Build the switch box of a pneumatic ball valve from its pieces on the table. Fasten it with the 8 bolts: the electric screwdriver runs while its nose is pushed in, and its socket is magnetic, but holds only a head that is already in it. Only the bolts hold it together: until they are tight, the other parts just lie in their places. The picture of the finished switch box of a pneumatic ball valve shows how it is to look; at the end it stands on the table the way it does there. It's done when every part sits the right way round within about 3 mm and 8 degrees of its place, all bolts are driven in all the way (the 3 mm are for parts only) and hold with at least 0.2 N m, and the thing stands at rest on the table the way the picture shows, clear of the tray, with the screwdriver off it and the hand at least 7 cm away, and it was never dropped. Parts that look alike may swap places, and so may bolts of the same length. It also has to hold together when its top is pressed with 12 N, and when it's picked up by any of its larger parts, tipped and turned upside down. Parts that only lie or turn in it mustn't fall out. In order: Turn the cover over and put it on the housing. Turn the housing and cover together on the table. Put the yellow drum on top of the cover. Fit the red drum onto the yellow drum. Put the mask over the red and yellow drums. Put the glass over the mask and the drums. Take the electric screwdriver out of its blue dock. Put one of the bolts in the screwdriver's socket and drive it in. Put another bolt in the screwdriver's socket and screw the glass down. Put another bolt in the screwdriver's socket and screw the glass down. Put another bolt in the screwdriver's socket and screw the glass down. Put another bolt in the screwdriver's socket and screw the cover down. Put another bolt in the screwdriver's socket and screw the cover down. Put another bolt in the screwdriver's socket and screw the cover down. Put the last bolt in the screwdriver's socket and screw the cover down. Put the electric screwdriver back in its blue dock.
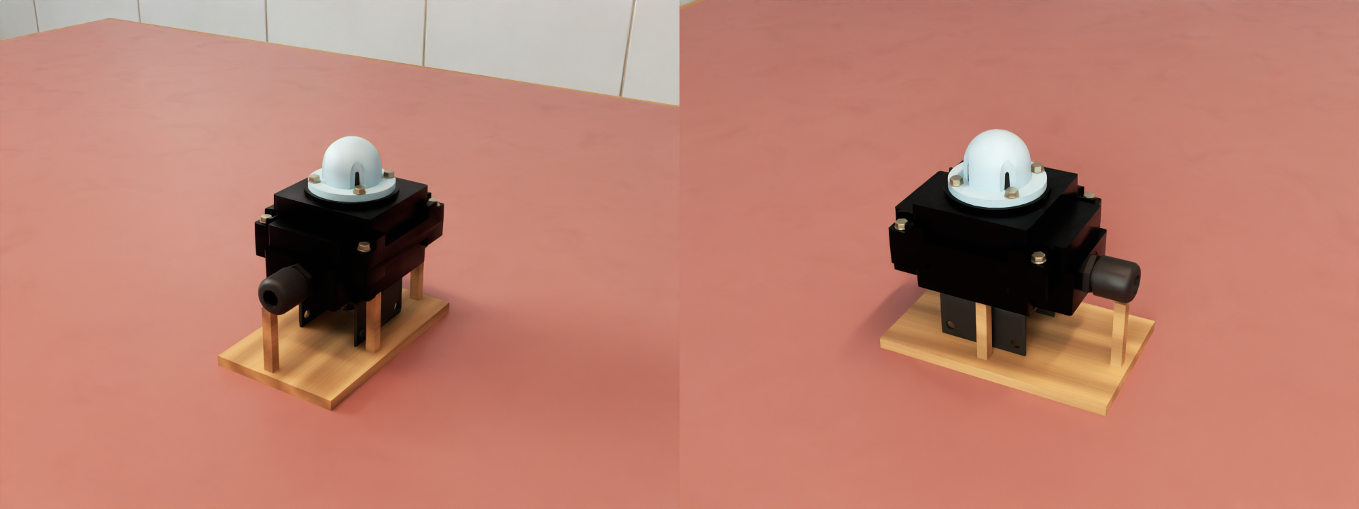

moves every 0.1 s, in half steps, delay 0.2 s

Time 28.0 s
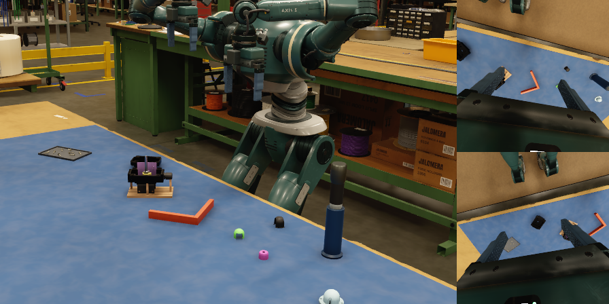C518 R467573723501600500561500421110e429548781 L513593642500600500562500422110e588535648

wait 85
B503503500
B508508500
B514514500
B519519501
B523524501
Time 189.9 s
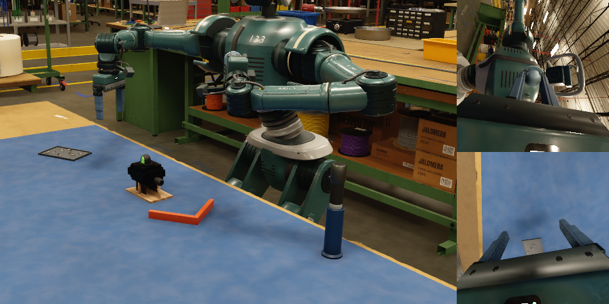C518 R414622700501600500461501408104e426572774 L505568639496473596503404473031e582575567

L486466550515516496500
L490482526509508498500
L496494511
hold
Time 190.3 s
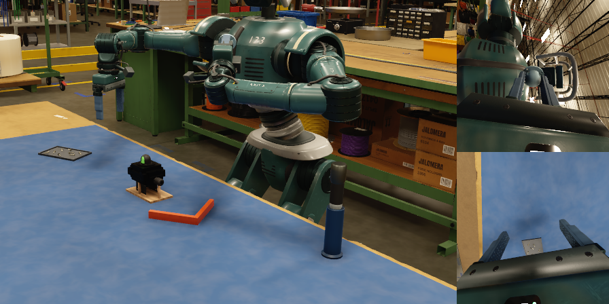C518 R413622700501600500461501408104e426573774 L501560652509460591496408461031e563578565

hold
hold
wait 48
L494504499497502503500
L483516498488504504500
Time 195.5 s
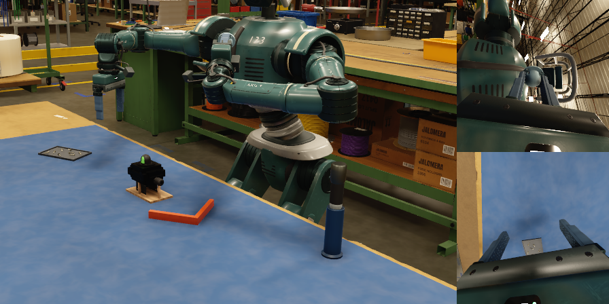C518 R414622700501600500461501408104e426573774 L501559653509460591496409460031e561579565

L466534499476506509500e457480501
L450558499461510516500
L439574498451512522500
L431586494442514526500
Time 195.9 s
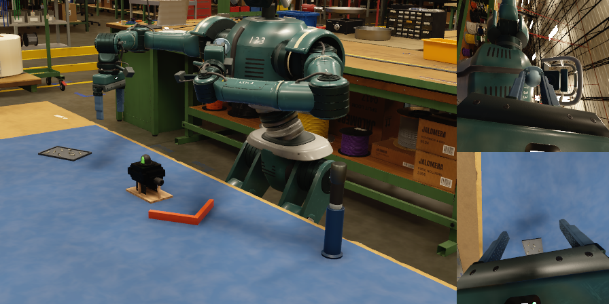C518 R414622700501600500461501408104e426573774 L496565653515471595499404471031e556577565

L431590494439516526500e411452523
Re500496500 L428592494436516528500
L428594491435516531500e415446538
L425594486434518533500
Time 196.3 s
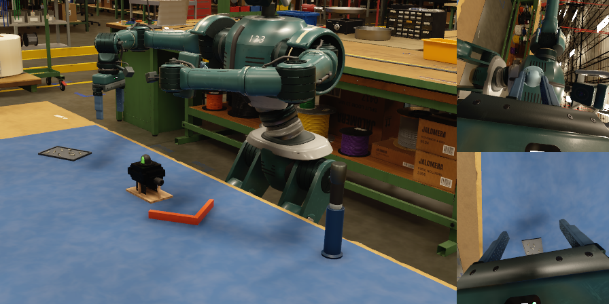C518 R413622700501600500461500408104e426572774 L482582651527516595516402512031e539569569

L425592483431520535500
L428596486429520536500
L430594487429520539500
L430596487429522539500e440450569
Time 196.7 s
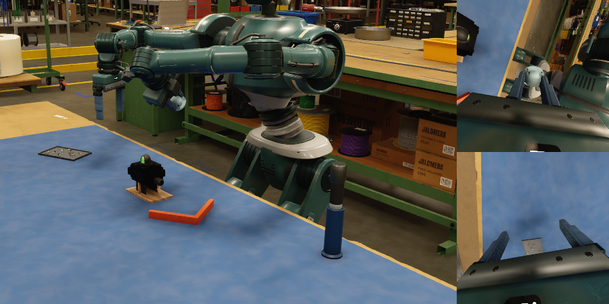C518 R414622700501600500461501408104e426572774 L466602648529565571542425551031e521559578

L436594484432522539500
L443594484433524538500
L459580487447520533500
L477564493465514523500
